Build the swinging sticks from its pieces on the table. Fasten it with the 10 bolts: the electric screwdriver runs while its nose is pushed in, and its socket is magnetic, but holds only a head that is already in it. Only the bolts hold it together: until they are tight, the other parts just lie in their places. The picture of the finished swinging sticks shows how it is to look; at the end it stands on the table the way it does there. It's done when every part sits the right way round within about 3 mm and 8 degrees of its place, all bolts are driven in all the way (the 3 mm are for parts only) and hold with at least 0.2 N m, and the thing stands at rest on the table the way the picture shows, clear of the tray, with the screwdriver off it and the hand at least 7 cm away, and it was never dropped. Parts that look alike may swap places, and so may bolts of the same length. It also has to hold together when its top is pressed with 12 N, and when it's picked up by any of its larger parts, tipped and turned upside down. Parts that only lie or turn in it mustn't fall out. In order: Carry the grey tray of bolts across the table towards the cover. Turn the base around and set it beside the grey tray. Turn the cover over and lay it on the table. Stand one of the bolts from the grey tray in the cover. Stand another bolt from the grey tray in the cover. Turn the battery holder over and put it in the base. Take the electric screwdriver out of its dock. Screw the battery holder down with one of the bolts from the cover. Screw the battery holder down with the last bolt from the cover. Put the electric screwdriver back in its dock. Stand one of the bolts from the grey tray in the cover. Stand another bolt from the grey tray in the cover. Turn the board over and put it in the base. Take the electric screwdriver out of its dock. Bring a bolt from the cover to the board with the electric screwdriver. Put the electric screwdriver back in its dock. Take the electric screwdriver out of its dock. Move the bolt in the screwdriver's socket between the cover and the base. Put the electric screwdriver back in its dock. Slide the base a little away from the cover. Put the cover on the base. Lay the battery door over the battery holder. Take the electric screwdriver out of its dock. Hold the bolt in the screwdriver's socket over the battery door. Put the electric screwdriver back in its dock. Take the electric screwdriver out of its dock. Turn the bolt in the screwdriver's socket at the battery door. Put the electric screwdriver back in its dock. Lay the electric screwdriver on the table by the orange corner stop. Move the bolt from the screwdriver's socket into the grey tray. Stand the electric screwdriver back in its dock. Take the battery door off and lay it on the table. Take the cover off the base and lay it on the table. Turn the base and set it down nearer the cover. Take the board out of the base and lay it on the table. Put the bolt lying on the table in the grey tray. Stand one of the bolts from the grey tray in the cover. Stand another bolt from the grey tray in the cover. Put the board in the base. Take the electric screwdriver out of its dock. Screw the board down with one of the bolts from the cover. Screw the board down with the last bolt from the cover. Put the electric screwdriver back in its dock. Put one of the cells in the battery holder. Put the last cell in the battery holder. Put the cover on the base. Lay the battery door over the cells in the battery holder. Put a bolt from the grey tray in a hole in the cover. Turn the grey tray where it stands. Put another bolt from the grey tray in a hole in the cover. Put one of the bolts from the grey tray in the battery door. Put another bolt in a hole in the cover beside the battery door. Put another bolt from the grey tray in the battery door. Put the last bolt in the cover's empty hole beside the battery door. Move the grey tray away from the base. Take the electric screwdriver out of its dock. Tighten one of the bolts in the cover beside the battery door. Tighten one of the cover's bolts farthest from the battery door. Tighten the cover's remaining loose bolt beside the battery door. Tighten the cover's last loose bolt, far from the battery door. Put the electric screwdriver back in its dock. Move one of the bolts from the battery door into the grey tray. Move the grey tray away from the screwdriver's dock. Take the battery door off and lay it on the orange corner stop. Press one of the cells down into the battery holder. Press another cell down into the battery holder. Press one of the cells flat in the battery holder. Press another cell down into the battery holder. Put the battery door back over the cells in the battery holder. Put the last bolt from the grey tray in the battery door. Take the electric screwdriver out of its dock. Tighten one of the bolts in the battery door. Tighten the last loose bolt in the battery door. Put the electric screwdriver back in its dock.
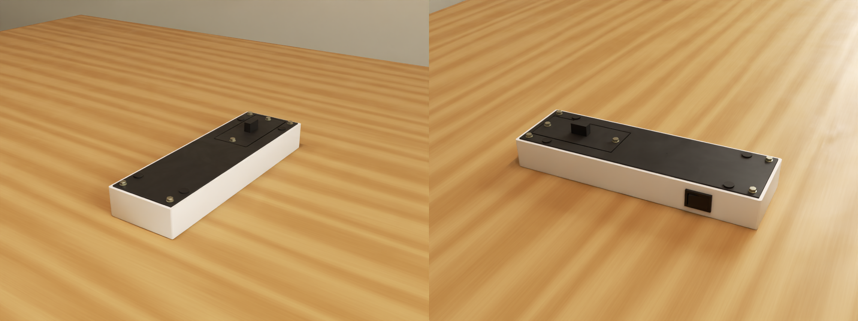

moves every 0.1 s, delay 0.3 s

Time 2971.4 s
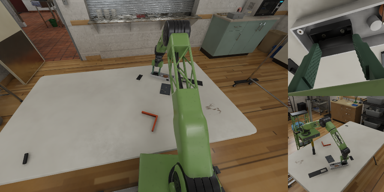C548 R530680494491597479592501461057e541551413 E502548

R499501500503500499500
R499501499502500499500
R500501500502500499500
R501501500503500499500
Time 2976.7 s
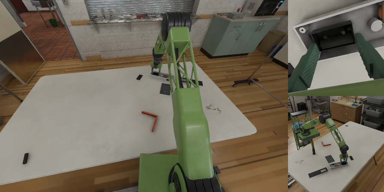C548 R530681495500600498592500461062e537542407 E502548

R501478501
R500476500
R499483500
R499490501
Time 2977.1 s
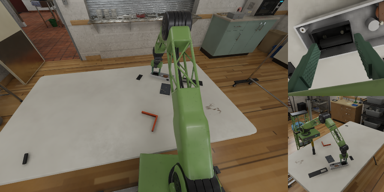C548 R531678495499600498592500461064e538541406 E502548

hold
R500499500
hold
hold
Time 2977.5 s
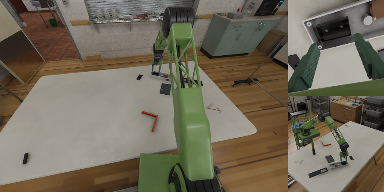C548 R530671495499600499592500461064e538536404 E502548

hold
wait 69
R500500498
R500501489500499500500
R500502478500498500500
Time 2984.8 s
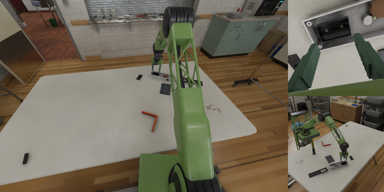C548 R530671495499600498592500461064e538536403 E502548

R499503467500497500500
R497504460500497500504
R497504457500496500500
R498505456499496501500
